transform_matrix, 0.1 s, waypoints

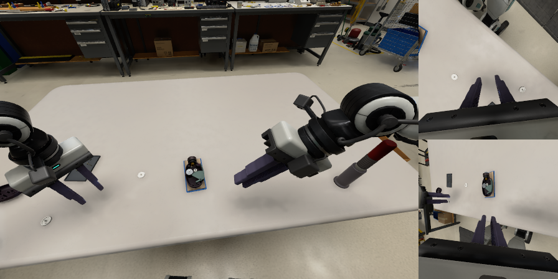R 340 -73 181, 0 57 -82, 0 -82 -57, 15. L 334 350 94, 0 0 -100, -82 58 0, 40. Base. Head 2 47. Camera 149 3 527, 68 2 -73, 3 -100 0
right matrix: 1.000 0.000 0.004 0.340 -0.002 -0.819 0.574 -0.073 0.003 -0.574 -0.819 0.181; gripper: 0.015
left matrix: -0.575 -0.818 -0.005 0.334 -0.818 0.575 -0.001 0.350 0.004 0.003 -1.000 0.094; gripper: 0.040
base: 0.000 0.000 0.000
head: 0.033 0.824

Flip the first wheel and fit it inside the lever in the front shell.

right matrix: 1.000 0.000 0.002 0.340 -0.001 -0.816 0.578 -0.072 0.002 -0.578 -0.816 0.182
left matrix: -0.472 -0.882 -0.005 0.319 -0.882 0.471 0.007 0.395 -0.004 0.008 -1.000 0.086
